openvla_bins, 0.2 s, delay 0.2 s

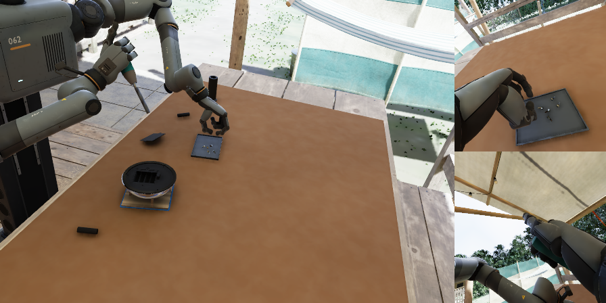R -294 -307 1080, 26 -51 82, 70 -49 -52, 0, tips 71 94 78, 24 40 87, 6 34 80, -12 30 73. L -47 -60 1311, -11 95 29, -99 -7 -15, 1, tips 18 -34 107, 25 -59 109, 6 -44 75, -13 -40 67. Base. Camera 1478, 10 -83 -55

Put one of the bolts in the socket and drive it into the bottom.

128 128 128 128 128 128 0 128 128 128 128 128 128 128 128 128 128 128 128 128 132 132 128 128 128 3 128 128 128 128 128 128 128 128 128 128 128 128 128 128 128
